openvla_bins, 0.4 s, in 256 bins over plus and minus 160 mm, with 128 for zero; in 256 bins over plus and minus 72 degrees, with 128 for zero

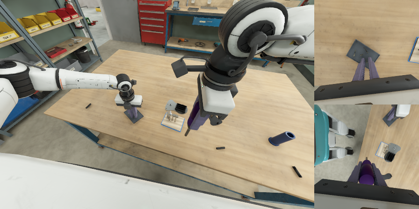R 125 53 351, 0 62 78, 18 -77 61, 37. L -144 68 650, 0 62 78, 100 8 -6, 14. Base. Head 10 51. Camera 576, 0 -62 -78

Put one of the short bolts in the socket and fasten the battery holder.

128 128 128 128 128 128 0 128 127 127 128 129 129 20 128 128 128 128 128
